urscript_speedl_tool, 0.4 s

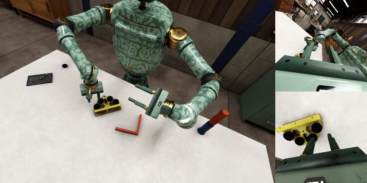R -171 631 453, -1 100 0, -94 -1 -34, 43. L 45 390 327, -90 0 44, 38 -50 78, 50. Base. Camera 711, 11 75 65, 99 -14 0

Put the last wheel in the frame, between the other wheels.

speedl(in_tool([-0.200, 0.082, -0.016, 0.00, 0.00, 0.46]), a=5) # right
rq_move(121) # right
speedl(in_tool([0.000, 0.000, 0.000, 0.00, 0.00, 0.00]), a=5) # left
rq_move(139) # left
set_base([0.000, 0.000, 0.000])
